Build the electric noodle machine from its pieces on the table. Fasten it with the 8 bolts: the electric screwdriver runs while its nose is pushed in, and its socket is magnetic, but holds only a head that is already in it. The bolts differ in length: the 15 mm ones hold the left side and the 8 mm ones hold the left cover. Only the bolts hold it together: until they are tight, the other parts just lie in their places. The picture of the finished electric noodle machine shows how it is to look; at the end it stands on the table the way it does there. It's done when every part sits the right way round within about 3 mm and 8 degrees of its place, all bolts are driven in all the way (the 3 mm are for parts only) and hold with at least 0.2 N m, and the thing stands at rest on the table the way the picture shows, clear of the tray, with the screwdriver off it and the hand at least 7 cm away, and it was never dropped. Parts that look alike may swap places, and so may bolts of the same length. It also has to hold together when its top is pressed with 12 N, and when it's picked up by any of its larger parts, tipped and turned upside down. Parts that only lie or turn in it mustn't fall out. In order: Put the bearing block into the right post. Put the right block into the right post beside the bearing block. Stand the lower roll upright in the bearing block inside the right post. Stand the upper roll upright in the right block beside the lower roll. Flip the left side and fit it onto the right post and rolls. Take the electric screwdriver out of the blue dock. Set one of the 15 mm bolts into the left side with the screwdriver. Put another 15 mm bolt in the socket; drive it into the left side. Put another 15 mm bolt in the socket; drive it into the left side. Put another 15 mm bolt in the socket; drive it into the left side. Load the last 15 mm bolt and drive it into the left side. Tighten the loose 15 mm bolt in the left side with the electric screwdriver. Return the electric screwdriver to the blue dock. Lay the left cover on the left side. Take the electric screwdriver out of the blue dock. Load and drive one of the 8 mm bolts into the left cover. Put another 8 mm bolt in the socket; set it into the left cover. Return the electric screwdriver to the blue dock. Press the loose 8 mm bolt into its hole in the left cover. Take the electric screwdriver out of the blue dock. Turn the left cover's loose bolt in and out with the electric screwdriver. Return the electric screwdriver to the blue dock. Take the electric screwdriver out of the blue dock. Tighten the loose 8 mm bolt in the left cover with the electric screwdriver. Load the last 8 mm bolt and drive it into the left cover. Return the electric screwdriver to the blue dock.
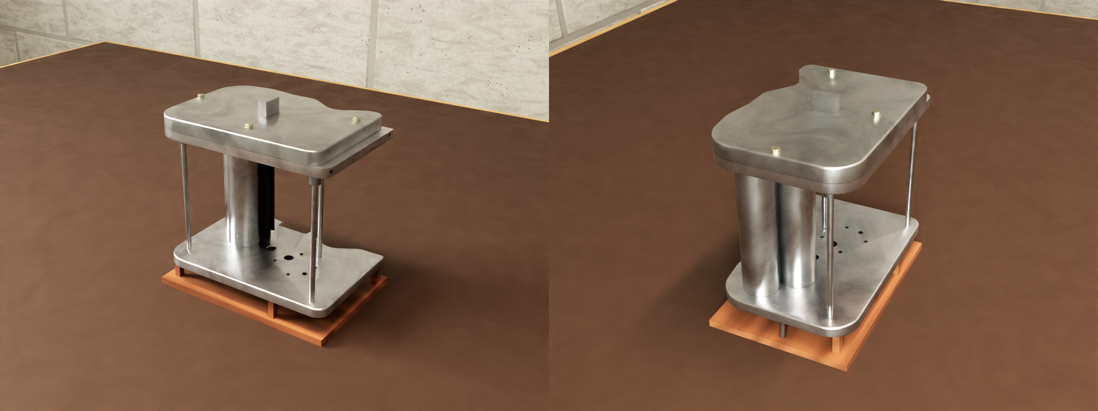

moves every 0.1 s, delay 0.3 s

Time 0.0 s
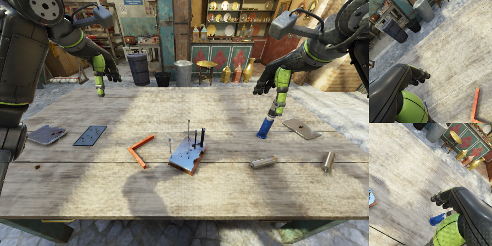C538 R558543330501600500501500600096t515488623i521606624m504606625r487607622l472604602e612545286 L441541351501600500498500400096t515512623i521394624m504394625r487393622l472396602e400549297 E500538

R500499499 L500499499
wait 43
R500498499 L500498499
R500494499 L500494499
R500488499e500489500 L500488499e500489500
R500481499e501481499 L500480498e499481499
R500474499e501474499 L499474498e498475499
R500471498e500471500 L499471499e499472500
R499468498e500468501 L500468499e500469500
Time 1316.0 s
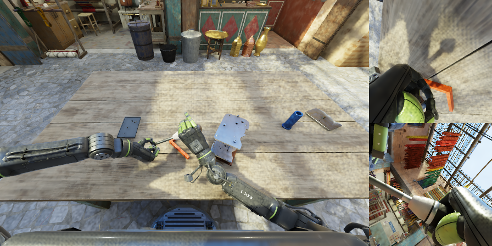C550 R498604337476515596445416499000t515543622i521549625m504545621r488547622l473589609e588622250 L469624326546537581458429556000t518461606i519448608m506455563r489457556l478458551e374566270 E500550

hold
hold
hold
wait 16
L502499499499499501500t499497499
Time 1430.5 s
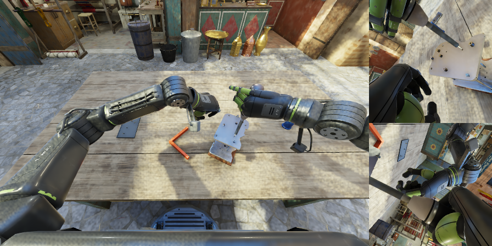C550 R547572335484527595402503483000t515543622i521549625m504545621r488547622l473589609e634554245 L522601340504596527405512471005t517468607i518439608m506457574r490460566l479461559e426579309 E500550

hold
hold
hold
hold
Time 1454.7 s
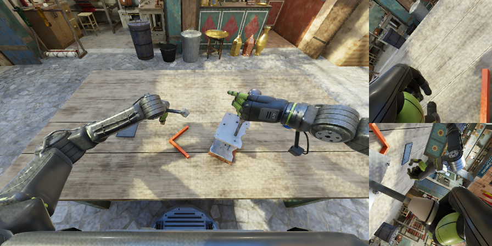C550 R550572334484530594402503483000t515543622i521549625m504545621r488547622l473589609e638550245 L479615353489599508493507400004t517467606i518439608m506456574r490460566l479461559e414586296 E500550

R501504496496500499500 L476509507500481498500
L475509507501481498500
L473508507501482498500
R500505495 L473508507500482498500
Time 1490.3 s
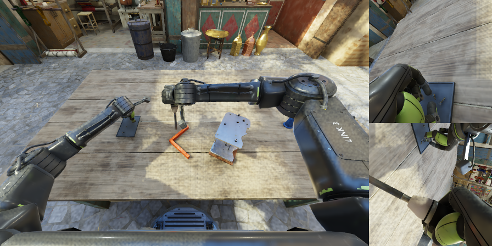C550 R493599368532561573405519525000t515543622i521550625m504544621r488547622l473589609e573548310 L429634369498600505555505417004t517467606i518439608m506456574r490460566l479461559e399589283 E500550

R505499482506499514500
R505499479507499516500e525526489
R506499479508498517500
R505499479508498517500
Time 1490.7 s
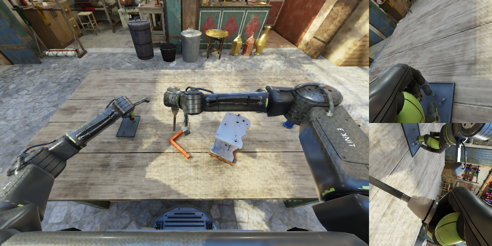C550 R494599364522560577403503525000t515543622i521550625m504544621r488547622l473589609e579553308 L429634369498600505555505417004t517467606i518439608m506456574r490460566l479461559e399589283 E500550

R505499480507499517500
R505499480507499517500e517532481
R505500480508499516500
R504500480508499516500 L501500499500499500500t500499500i500501499
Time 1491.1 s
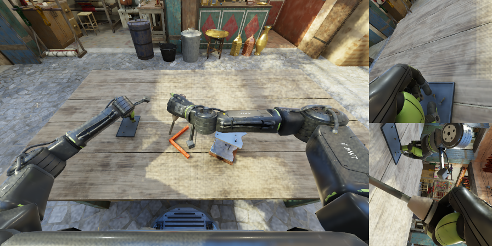C550 R495599356506554584405477522000t515543622i521549625m504544621r488547622l473589609e590566303 L429633369498600505555505417004t517467606i518439608m506456574r490460566l479461559e399589283 E500550

R505500480508499517500 L501502499500498500500t500498499i500503498m500500498r500500498l500500499
R506500480508499517500 L502505499500496500500i500503499m500500497r500500497l500500498
R505501479508499516500e508530471 L503507500500494501500m500500497l500500497
R504501480508499516500 L504508500500494501500t500499500m500500497r500500497
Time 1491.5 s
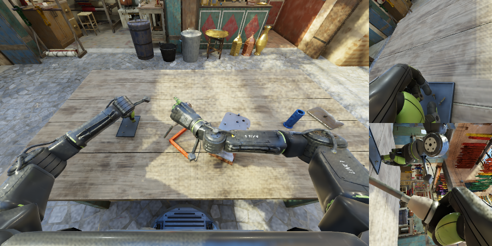C550 R496599347491542590415449516000t515543622i521549625m504544621r488547622l473589609e598584290 L429634369498600505556505418003t517466606i518440607m506456574r490460566l479461559e399589284 E500550

R505501481508499517500 L503507500500494500500t500499500m500500497r500499498l500499498
R504502481508498516500 L502506500500496500500t500499500i500501500r500499498
R503500483507499514500e500515484 L502506500500498500500t500500501i500499501m500500505r500500504l500501504
R502499486505499511500t504521491 L501506500l500502503
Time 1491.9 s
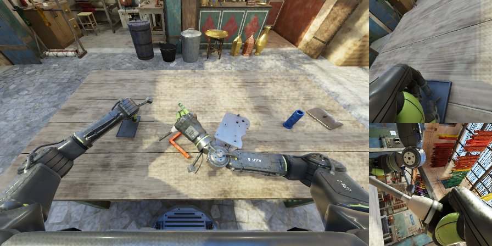C550 R497600340482530594428431509000t515543622i521549625m504544621r488547622l473589609e600595281 L430638370497600505562505422001t518465605i518442607m506456570r490460562l479461556e402591285 E500550

R502499491504499508500 L500505500r500501503l500501503
R502499494502500505500 L500503500r500500501
R501499497501500503500 L501503499
L500502499
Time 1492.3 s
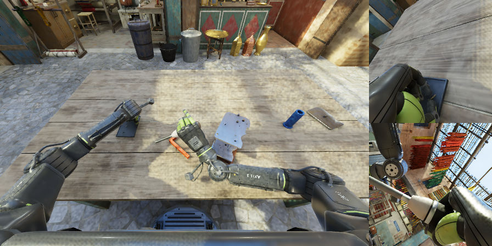C550 R501600335475518595442418500000t515543622i521549625m504544621r488547622l473589609e604602275 L433641371497600504565505424001t518465606i518441608m506457574r490460565l479461559e407593287 E500550

L500502499
hold
L500503499
hold
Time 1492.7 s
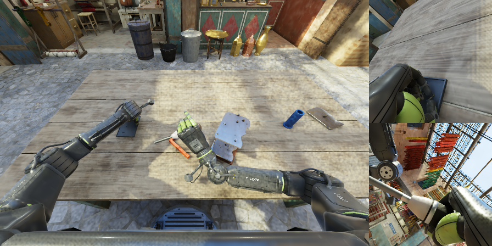C550 R502600334474515596446416498000t515543622i521549625m504544621r488547622l473589609e603603274 L433642372497600505565505424001t517464606i518441608m506457574r490460566l479461559e408593287 E500550

hold
hold
hold
Lt501501501
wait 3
Lt502501501
Lt501496501i500505500
hold
Li500505500
Lt500498500i500505500
Lt500497500
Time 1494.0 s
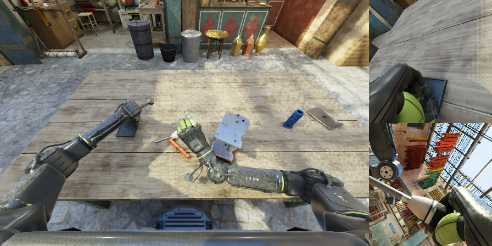C550 R502600335474515596445416498000t515543622i521549625m504544621r488547622l473589609e603603274 L433642372498600504565505424000t517463606i518443608m506457574r490460566l479461559e408593287 E500550

Lt500497500
Lt500500499i500501499
Lt501499498i501502498m500500497r500500498l500499498
Lr500500497
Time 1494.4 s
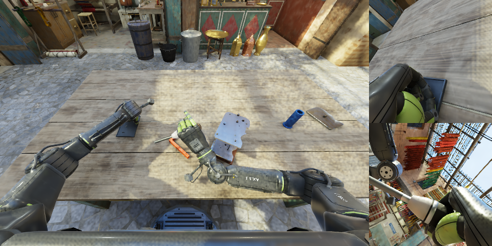C550 R502600335474515596445416498000t515543622i521549625m504544621r488547622l473589609e603603274 L433642372498600505565505424000t517461607i519448608m506457574r490460566l479461559e408593287 E500550

Li500502499m500500497l501500497
Lt501498500m500500497r500500497l501500498
Lm500500497
Lr499499498l500499499
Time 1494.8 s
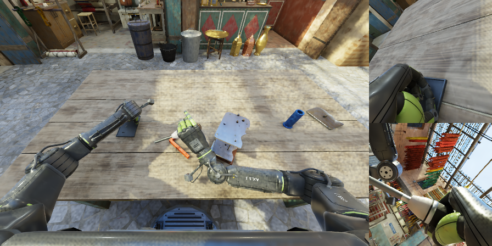C550 R502600335474515596445416498000t515543622i521549625m504544621r488547622l473589609e603603274 L433642372498600505565505424000t517461605i520448607m506456572r490460564l478460557e408593287 E500550

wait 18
Li501503499
Lt501496499i501504498m500499498r500499498l500500498
Lm500500497r500499497
Lt501497499m500500497
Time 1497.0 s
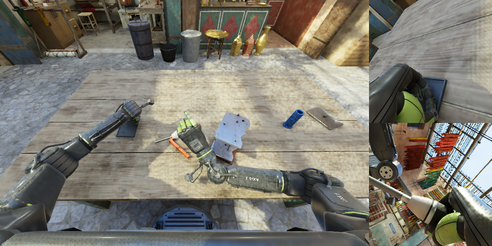C550 R502600335474515596445416498000t515543622i521549625m504544621r488547622l473589609e603603274 L433642372498600505565505424000t517461605i519448607m506456569r490459561l479460555e408593287 E500550

Lm500500498
L500501498l500499499
L500500498r500499499
L500499498t501496499i501505498m500499499
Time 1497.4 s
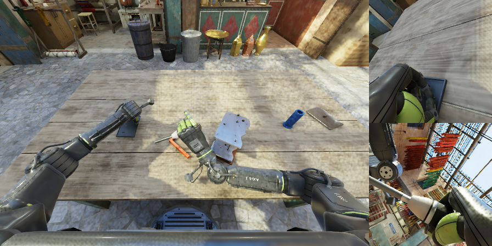C550 R502600335474515596445416498000t515543622i521549625m504544621r488547622l473589609e603603274 L433642372497600505565505424000t517461606i520448607m506456566r490458558l478460553e408593287 E500550

L499497498m500499498r500499498l501500499
L499495499
L500492499i500504497l500500499
L500489499e497493503
L500487499500501501500
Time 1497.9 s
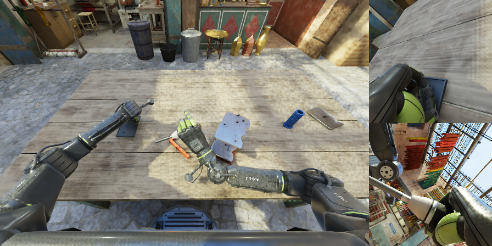C550 R499600333475515596445416499000t515543622i521549625m504544621r488547622l473589609e600603272 L430642370497600504565505424000t518461606i520449608m506455564r490457557l478459552e404593286 E500550

L500486498499502501500t501496498
L502487497499504501500
L502488497499506502500
L502491496498507502500
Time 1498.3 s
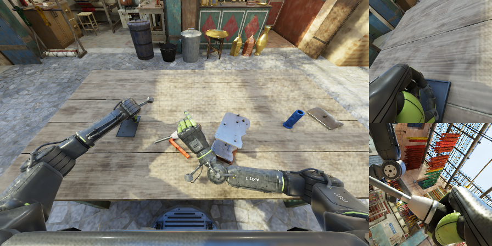C550 R499600333475515596445416498000t515543622i521549625m504544621r488547622l473589609e600603272 L430638370497600504564506424000t518461606i520449608m506455563r490457556l478459551e403591286 E500550

L503495495497508502500
L504497495498508503500
L504497495498508503500
L504497495498508503500
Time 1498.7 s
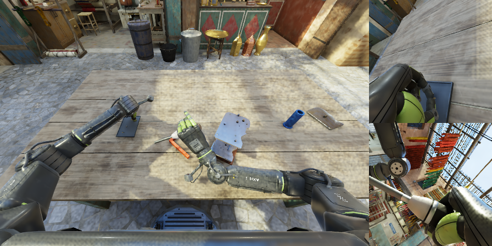C550 R499600333475515596445416499000t515543622i521549625m504544621r488547622l473589609e600603272 L430633369495600503558505419000t518461606i520449608m506455563r490457556l478459551e401589286 E500550

L504498495498509502500
L504499495498509502500
L504499495497508503500
L505498495497508503500
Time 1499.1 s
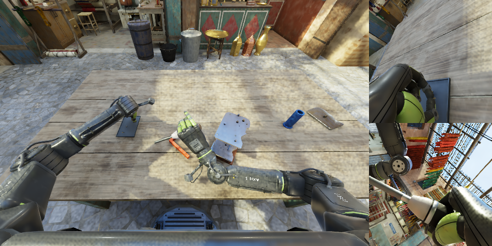C550 R499600333475515596445416499000t515543622i521549625m504544621r488547622l473589609e600603272 L432633367491600500547505412000t518461606i520449608m506455563r490457556l478459551e400588286 E500550

L505497495498509503500
L503497495498509503500
L503497495498509503500
L503497495498508502500
